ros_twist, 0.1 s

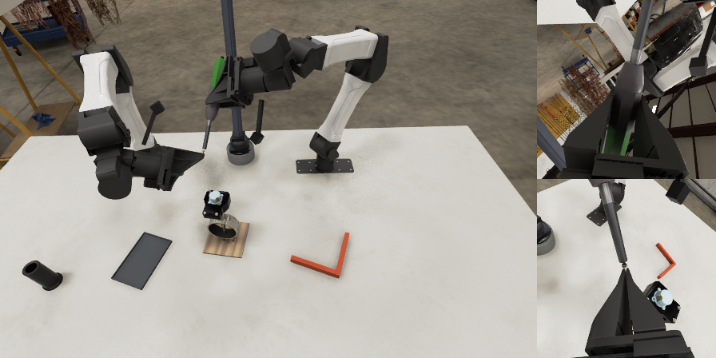R 256 -59 250, -23 84 -50, 68 50 54, 2. L 162 -21 334, -29 -92 -25, 58 -38 73, 30. Camera 752 130 717, -66 -3 -75, 0 100 -3

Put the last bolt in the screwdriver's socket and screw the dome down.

right_twist: {linear: {x: -0.009, y: 0.004, z: 0.001}, angular: {x: 0.00, y: 0.03, z: 0.02}}
right_gripper: {position: 0.000}
left_twist: {linear: {x: 0.000, y: 0.000, z: 0.000}, angular: {x: 0.00, y: 0.00, z: 0.00}}
left_gripper: {position: 0.020}
